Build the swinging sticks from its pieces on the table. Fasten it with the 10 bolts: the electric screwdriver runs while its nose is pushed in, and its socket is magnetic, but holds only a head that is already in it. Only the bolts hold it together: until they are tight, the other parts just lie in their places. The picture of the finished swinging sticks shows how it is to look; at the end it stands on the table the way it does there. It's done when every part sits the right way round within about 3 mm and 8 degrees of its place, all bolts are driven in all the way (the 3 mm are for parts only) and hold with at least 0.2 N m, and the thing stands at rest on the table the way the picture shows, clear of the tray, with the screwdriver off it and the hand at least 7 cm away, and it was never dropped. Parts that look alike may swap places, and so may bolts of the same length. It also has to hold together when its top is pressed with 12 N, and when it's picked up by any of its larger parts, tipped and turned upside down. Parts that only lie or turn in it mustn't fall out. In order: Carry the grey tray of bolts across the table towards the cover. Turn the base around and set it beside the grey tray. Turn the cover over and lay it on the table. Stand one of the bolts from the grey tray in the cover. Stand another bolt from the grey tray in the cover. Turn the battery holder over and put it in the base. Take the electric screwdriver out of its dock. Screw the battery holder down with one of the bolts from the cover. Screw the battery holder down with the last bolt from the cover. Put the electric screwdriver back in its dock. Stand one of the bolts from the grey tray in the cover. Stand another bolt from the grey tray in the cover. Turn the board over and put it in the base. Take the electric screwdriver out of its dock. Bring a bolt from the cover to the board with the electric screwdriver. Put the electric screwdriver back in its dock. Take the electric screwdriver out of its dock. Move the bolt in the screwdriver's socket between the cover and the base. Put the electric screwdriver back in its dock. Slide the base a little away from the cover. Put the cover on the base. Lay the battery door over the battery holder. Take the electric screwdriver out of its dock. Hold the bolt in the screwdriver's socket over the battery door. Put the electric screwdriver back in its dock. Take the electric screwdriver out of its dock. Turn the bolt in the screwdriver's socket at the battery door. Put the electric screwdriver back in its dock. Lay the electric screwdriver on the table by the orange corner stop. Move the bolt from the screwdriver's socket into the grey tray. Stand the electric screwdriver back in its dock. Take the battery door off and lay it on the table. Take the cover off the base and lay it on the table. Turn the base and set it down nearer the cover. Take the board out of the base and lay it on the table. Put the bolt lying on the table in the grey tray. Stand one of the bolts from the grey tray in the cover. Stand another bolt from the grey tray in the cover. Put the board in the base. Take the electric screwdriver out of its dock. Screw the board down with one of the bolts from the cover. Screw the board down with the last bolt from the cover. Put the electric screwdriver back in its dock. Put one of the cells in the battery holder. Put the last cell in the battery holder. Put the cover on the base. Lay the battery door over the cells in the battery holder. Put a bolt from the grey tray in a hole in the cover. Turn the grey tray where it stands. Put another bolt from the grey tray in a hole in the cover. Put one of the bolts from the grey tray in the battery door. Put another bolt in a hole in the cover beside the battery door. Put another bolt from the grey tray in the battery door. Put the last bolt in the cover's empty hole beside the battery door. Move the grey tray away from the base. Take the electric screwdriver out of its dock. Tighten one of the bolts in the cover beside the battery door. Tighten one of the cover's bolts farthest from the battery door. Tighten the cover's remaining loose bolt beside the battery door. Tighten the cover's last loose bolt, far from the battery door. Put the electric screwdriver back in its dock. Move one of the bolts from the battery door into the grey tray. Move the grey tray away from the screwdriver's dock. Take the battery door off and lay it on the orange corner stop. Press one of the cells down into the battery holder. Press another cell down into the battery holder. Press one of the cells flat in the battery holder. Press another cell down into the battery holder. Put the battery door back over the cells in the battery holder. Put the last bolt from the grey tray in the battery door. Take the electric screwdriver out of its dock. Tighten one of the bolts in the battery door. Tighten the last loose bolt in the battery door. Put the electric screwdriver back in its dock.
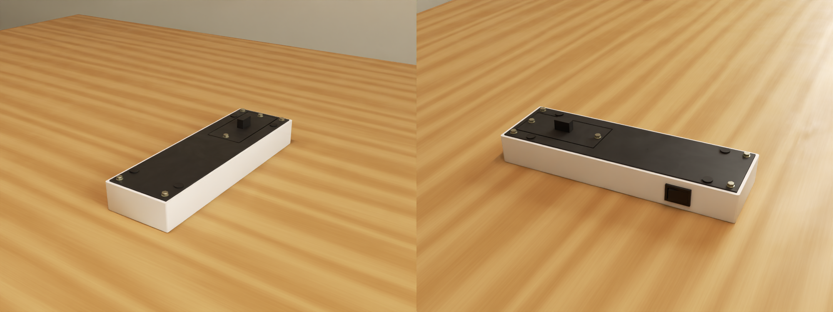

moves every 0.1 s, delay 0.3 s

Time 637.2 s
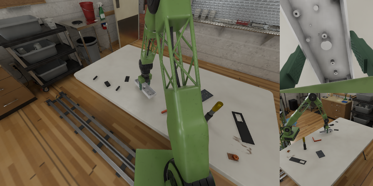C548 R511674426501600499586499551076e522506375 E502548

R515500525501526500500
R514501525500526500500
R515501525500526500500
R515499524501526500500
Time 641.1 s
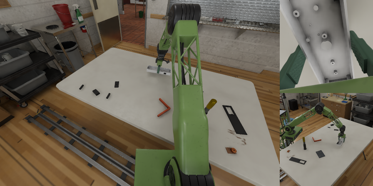C548 R550673490498600501474500403076e550534402 E502548

B509538424
B506538427
B504536432
B503532438
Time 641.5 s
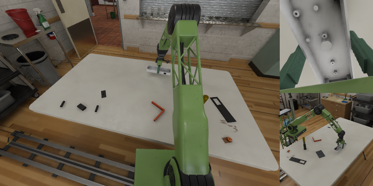C548 R550673491498600501474500403076e550534402 E502548

B501528446
B498523454
B498518464
B499512476
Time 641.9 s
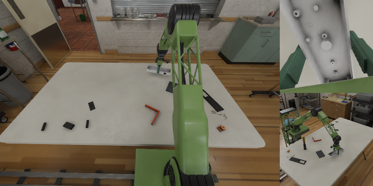C548 R550673491498600501475500403076e550534402 E502548

B500506488
hold
hold
hold
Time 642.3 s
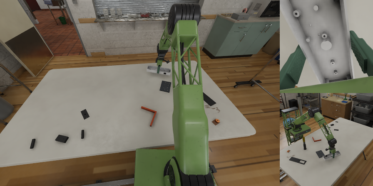C548 R550673491497600501475500403076e550534402 E502548

hold
hold
hold
hold
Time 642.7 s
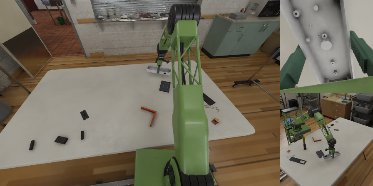C548 R550673491498600501475500403076e549534402 E502548

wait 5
R507500500500501500500
R518501499500502500500
R522505498500503500500
R519510498
R512515499500501500500
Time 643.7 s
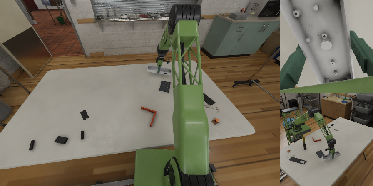C548 R552673491498600501474500404076e550534402 E502548

R506520500
R502520500
R500515500
R499509499
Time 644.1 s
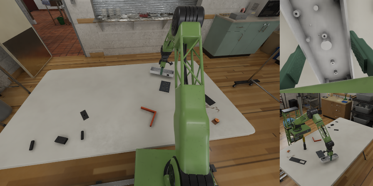C548 R559679490498600501471500404076e555536404 E502548

R500506499
R500503500
R500502501
hold
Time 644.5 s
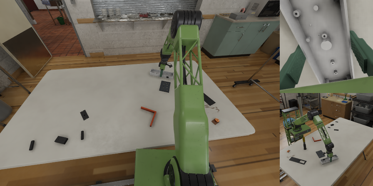C548 R559685490498600501471500404076e555540406 E502548

hold
hold
hold
hold
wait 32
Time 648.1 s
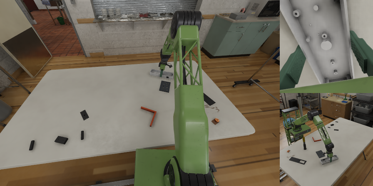C548 R559685490498600501471500404076e556541407 E502548

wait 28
R500502500500500500514
R500502500500500500513
hold
hold
R500495500
R500483501
R502473500501498500500
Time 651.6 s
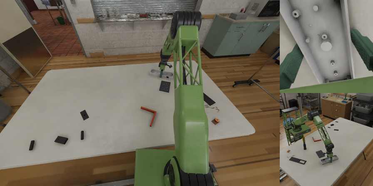C548 R559686490498600500471500404089e556541407 E502548

R507472496500493500500
R514479492500486500500
R522490487500479500500
R527498483500474500500
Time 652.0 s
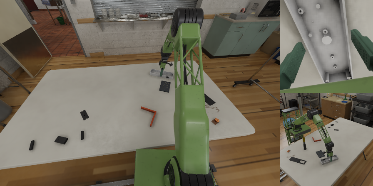C548 R560679490498600501472501404089e556537404 E502548

R528501482500472500500
R528501481499472500505
R528501482499472500500
R529501482500472500500
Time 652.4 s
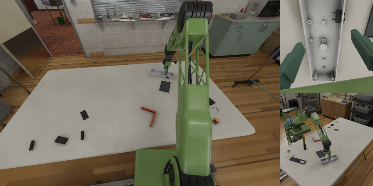C548 R569673485498600501502501400089e561531399 E502548

R528501482499472500497
R528500483496473499500
R526501483494474498500
R525500482492475497500
